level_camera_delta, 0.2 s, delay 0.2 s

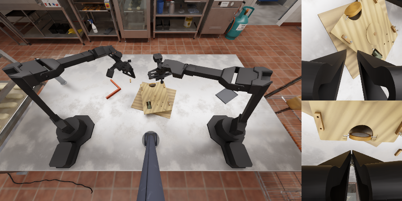R 45 529 481, -15 91 40, -95 -3 -30, 2. L -117 502 472, 52 84 -15, 58 -48 -65, 15. Head 0 60. Camera 1412, 0 87 50, 100 0 0

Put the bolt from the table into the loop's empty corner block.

R467475459513491512498 L557484495488504473501
